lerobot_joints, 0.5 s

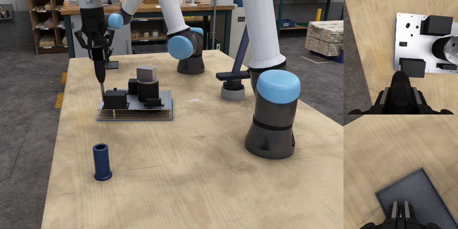R joints -35 20 121 142 109 90, 499 -655 32, -19 -27 -94, -83 56 0, 8. L joints 22 15 87 100 89 -78, 548 76 244, -4 0 -100, -98 17 4, 34. Camera 562 1199 510, -22 -88 -41, -97 24 0
{"right_j1.pos": -34.7, "right_j2.pos": 20.2, "right_j3.pos": 120.7, "right_j4.pos": 141.6, "right_j5.pos": 108.9, "right_j6.pos": 89.6, "right_grip.pos": 9, "left_j1.pos": 21.8, "left_j2.pos": 15.0, "left_j3.pos": 87.5, "left_j4.pos": 99.7, "left_j5.pos": 88.9, "left_j6.pos": -78.1, "left_grip.pos": 40}

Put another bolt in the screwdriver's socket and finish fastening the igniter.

{"right_j1.pos": -34.9, "right_j2.pos": 20.5, "right_j3.pos": 120.7, "right_j4.pos": 141.8, "right_j5.pos": 108.4, "right_j6.pos": 89.4, "right_grip.pos": 11, "left_j1.pos": 21.7, "left_j2.pos": 15.0, "left_j3.pos": 87.5, "left_j4.pos": 99.6, "left_j5.pos": 88.9, "left_j6.pos": -78.1, "left_grip.pos": 28}
